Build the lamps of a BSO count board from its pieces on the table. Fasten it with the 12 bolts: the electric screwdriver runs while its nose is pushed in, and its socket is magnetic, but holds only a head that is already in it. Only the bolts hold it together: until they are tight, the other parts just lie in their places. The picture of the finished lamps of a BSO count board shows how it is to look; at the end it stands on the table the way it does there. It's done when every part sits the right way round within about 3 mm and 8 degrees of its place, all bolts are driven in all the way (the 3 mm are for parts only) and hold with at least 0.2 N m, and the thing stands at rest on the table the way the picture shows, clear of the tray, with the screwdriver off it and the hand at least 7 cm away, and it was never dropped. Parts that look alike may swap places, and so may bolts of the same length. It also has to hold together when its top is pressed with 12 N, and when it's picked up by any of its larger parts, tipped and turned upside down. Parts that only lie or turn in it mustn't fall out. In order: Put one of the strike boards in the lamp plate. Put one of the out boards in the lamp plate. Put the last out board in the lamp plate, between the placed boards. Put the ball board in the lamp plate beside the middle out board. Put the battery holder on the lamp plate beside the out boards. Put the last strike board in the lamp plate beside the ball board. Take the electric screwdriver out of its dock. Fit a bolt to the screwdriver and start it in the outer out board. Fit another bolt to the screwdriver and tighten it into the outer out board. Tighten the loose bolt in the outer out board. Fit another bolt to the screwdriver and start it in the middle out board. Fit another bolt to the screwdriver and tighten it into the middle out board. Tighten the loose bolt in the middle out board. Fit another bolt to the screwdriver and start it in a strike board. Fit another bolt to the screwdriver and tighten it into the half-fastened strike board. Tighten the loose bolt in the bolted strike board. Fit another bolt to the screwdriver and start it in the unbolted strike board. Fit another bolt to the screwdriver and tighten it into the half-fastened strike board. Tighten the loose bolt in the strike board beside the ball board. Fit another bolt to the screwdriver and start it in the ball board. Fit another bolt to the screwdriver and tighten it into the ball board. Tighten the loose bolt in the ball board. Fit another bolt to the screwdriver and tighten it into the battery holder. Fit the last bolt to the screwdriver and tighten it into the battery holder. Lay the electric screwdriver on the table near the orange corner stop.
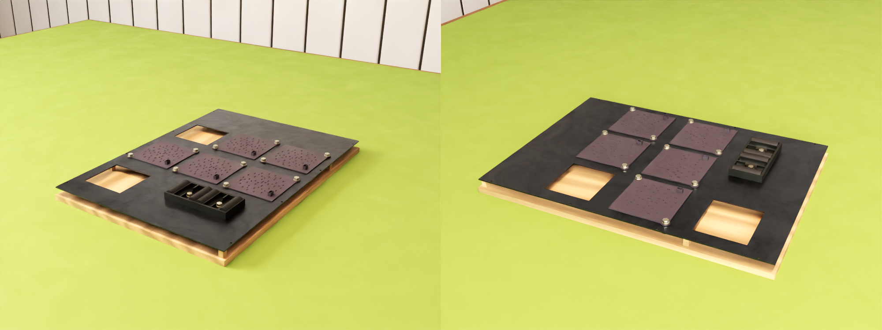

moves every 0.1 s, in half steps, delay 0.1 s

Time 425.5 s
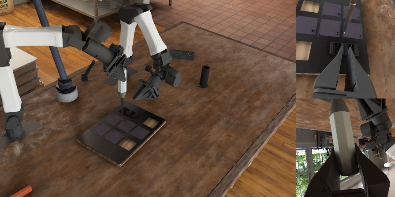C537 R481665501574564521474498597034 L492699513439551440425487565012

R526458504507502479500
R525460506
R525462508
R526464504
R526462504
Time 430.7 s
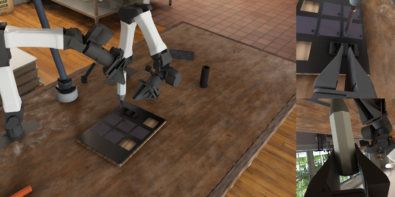C537 R481668501573565521475497597034 L492700513439551440425487565012

R528440503
R530450505502498476500
R529454507
R530456505
R528462505
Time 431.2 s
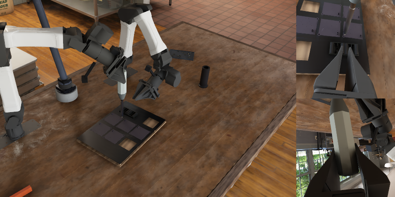C537 R481667501574564521474498597034 L492700513439551440425487565012

R526464504504500478500
R526462504
R528458505
hold
hold
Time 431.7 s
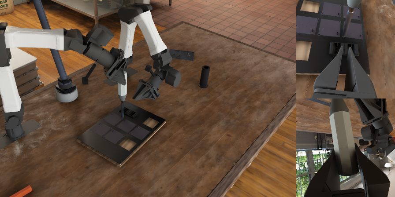C537 R481669501573565521475497597034 L492700513439551440425487565012

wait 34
R528450505
R527448507504500476500
R528446505
R528448505506500477500
R527452507
R525456508505498479500
R525460506
R523460508505498481500
R523462506504498483500
R521464505
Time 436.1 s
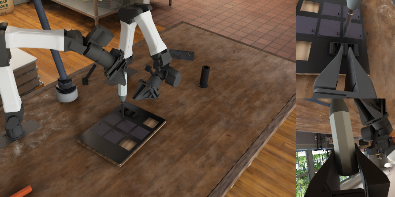C537 R481670501573565521474497597034 L492700513439551440425487565012

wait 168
R521462505
R520458503503500482500
R522458502
R525458500503502482500
R525460500
R525460498501502482500
hold
R523460498
hold
hold
hold
hold
hold
hold
hold
hold
hold
hold
hold
hold
hold
hold
hold
hold
hold
hold
hold
hold
hold
hold
hold
hold
hold
hold
hold
hold
hold
hold
hold
hold
hold
hold
hold
hold
hold
hold
hold
hold
hold
hold
hold
hold
hold
hold
hold
hold
hold
hold
hold
hold
hold
hold
hold
hold
hold
hold
hold
hold
hold
hold
hold
hold
hold
hold
hold
hold
hold
hold
hold
hold
hold
hold
hold
hold
hold
R523462500
R519472499500502485500
R511484497501502490500
R499508496498502500500
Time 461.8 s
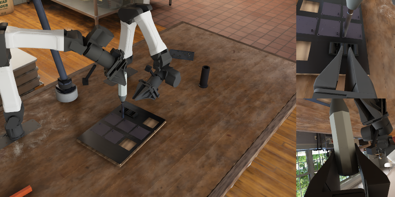C537 R482670501573565521475497597034 L492700513438551440425486565012

R483536496493500511500
R469558490493502521500
R458578487490502531500
R452584486490502532500
R448588485489502534500
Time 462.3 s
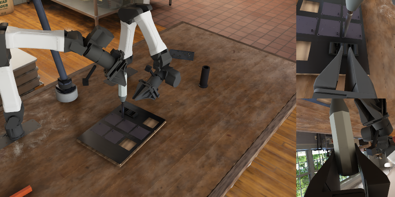C537 R481671501573565521474498597034 L492700513438551440425486565012

hold
R448586485491502537500
hold
hold
hold
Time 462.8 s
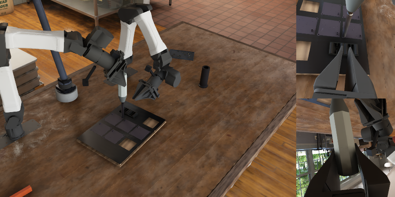C537 R481671501573565520475498597034 L492700513438551440425486565012

hold
R455572489492500531500
R467552492494500523500
R479526495497500514500
R493500496497500503500
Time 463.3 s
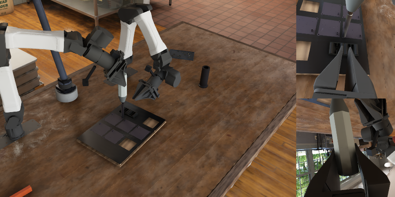C537 R481671501573565521475498597034 L492700513438551440425486565012

R500484500499500498500
R504474499500500494500
R507474498
R506474500500500492500
hold
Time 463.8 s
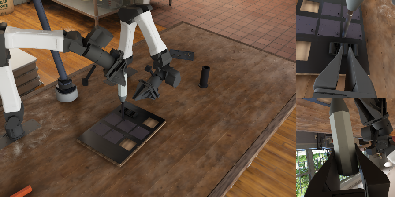C537 R481670501574564521474498597034 L492700513438551440425486565012

hold
R507474498
hold
hold
hold
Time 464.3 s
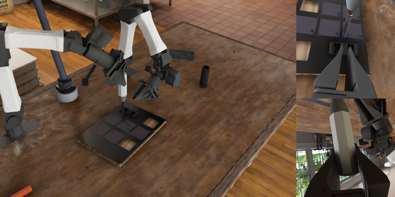C537 R481670501574564521474498597034 L492700513438551440425486565012

hold
hold
hold
hold
hold
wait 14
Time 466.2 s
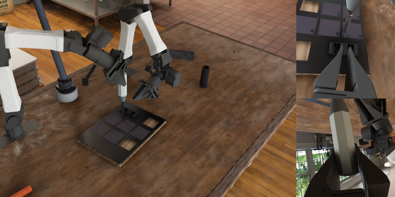C537 R481670501574564521474498597034 L492700513438551440425486565012

hold
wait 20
R506476500
R507482498500500494500
R507488496499500496500
R505494497500500498500
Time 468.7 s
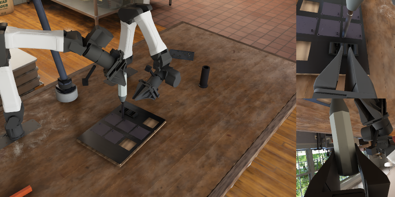C537 R481670501574564521475498597034 L492700513438551440425486565012

R503498497500500502500
R504502491503500503500
R504506483509502506500
R505506470516502508500
R507508458522502510500
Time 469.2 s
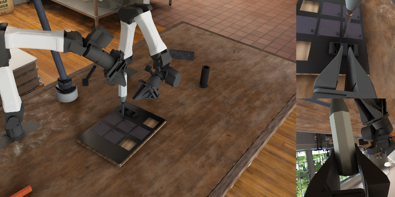C537 R482670499573564523475494597034 L492700513438551440425486565012

R511508447529502509500
R516510438533502508500
R522510431535502507500
R526510430534504505500
R527508433532504502500
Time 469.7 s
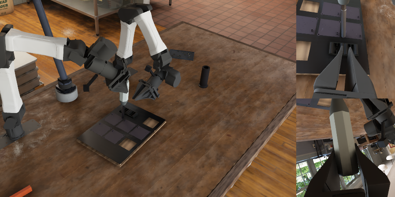C537 R484671489569561539475470592034 L492700513438551440425486565012

R526504439529504499500
R524494453524502496500
R521480468516500494500
R517464484509498490500
R514446493505498487500
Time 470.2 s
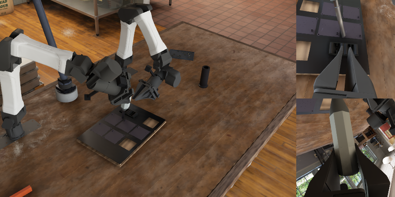C537 R486673481567555550479450584034 L492700513438551440425486565012

R513434499504496484500
R516426502
R517428504504494483500
R515434506
hold
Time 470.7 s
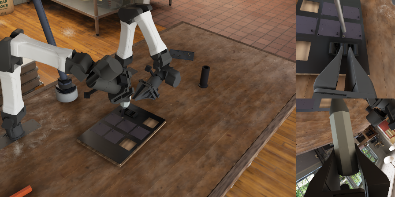C537 R486669480567555550479449584034 L492700513438551440425486565012

R513450505
hold
hold
hold
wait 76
L500496500500498502500
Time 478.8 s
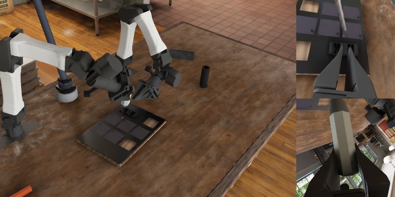C537 R486668480567555550479449584034 L492700513438551440425486565012

L501488502502496499500
L504480507505494497500
L514470518510486494500
L528468534514480493504
L544472553517472492500
L559478569519468490497
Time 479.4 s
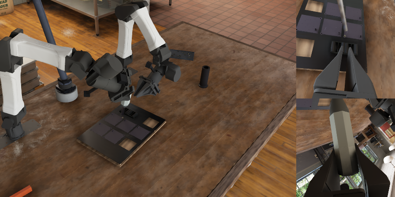C537 R486668480567555550479449584034 L496695518447557437418486556016

L571482578521466491500
L578486584523466491500
L582490585523468491500
L583492589523468491500
L575494594522468493500
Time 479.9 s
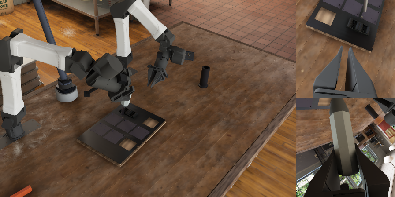C537 R486668480567555550479449584034 L511693532465568436407483533013

L571496601524466496500
L568498604524464496500
L565502608526464496500
L565508609525464500500
L564510613524464504500
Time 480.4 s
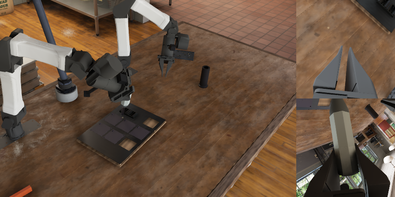C537 R486668480567555550479449584034 L525693553483579442402481503013

L559512616523464506500
L554514619526464504500
L547516622526466504500
L543518624525464506500
L539520630525462506500
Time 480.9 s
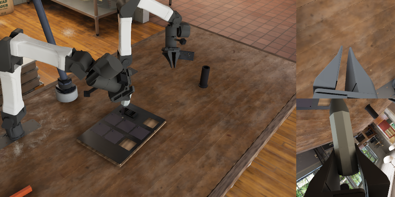C537 R486668480567555550479449584034 L537696577494588453406480474013

L536524633525462506500
L534526633525462506500
L532526632523460508500
L525524630523460508500
L518524631522460510500
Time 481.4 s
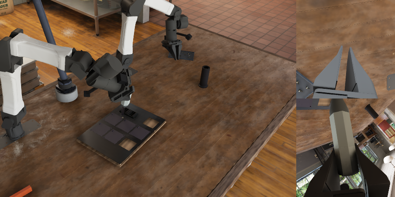C537 R486668480567555550479449584034 L543701607500595470419482444013

L510526632524460512500
L503528633524460512500
L499530634523460514500
L498532630521460514500
L497534617521462514500
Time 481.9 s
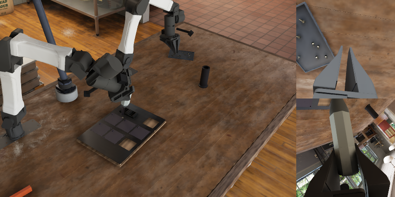C537 R486668480567555550479449584034 L543706631497599483438485423013

L495538594520466511500
L490544562515472512500
L493542535510478511500
L496536516506486508500
L495530505504492507500
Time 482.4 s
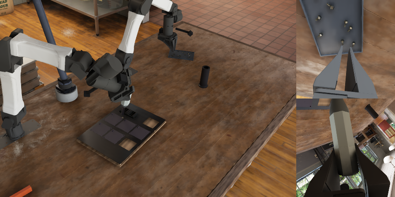C537 R486668480567555550479449584034 L542713645492599494455491411013

L494522499
hold
hold
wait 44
L497512497
L497514497498500501500
